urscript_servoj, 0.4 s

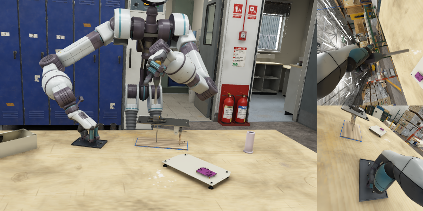R joints 38 57 -36 91 86 -51 -36, 628 -363 2, -9 8 -99, 68 73 0, 0, tips 25 49 133, 28 64 135, 9 54 83. L joints 61 14 -47 110 -9 -72 -25, 801 -34 366, 80 46 -40, -53 84 -9, 0, tips 84 -118 98, 31 -45 89, 8 -47 77. Torso joints 517. Base. Camera 1966 -312 532, -95 20 -24, 19 98 6
servoj([0.6647, 0.9898, -0.6340, 1.5847, 1.4934, -0.8975, -0.6306]) # right
rq_move(255) # right
set_thumb([0.025, 0.049, 0.133]) # right
set_index([0.028, 0.064, 0.135]) # right
set_middle([0.009, 0.054, 0.083]) # right
servoj([1.0582, 0.2428, -0.8250, 1.9142, -0.1552, -1.2651, -0.4328]) # left
rq_move(255) # left
set_thumb([0.084, -0.118, 0.098]) # left
set_index([0.031, -0.045, 0.089]) # left
set_middle([0.008, -0.047, 0.077]) # left
set_torso([0.517])
set_base([0.000, 0.000, 0.0000])

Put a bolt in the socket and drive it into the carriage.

servoj([0.6641, 0.9896, -0.6336, 1.5841, 1.4943, -0.8966, -0.6320]) # right
set_thumb([0.025, 0.053, 0.131]) # right
set_index([0.029, 0.062, 0.133]) # right
servoj([1.1177, 0.1042, -0.8856, 1.8177, -0.1655, -1.2628, -0.4310]) # left
set_thumb([0.083, -0.118, 0.099]) # left
set_index([0.031, -0.045, 0.084]) # left
set_middle([0.008, -0.049, 0.073]) # left
set_base([0.000, 0.000, 0.0001])
